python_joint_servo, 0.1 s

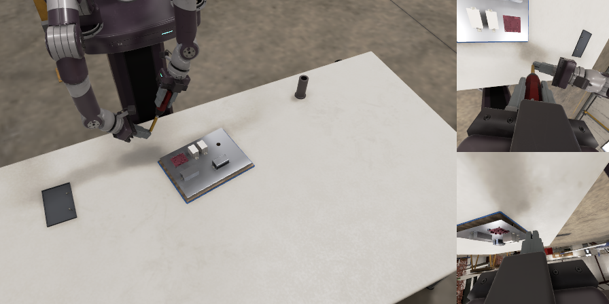R joints 14 51 51 81 80 43 -5, 339 -107 86, 0 69 -72, -100 0 0, 2. L joints -21 24 39 109 98 26 -75, 341 -24 214, 2 -47 -89, 0 -89 47, 30. Torso joints 826. Base. Camera 1300 -242 1193, -55 27 -79, 42 91 2
right.servo_j([0.253, 0.891, 0.899, 1.420, 1.391, 0.749, -0.095])
right.gripper.move(0.002)
left.servo_j([-0.373, 0.425, 0.673, 1.897, 1.719, 0.449, -1.300])
left.gripper.move(0.030)
torso.move(0.826)
base.move(0.000, 0.000, 0.000)

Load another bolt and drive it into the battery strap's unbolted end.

right.servo_j([0.248, 0.890, 0.902, 1.421, 1.398, 0.751, -0.098])
right.gripper.move(0.000)
left.servo_j([-0.372, 0.422, 0.674, 1.899, 1.720, 0.450, -1.302])
left.gripper.move(0.000)
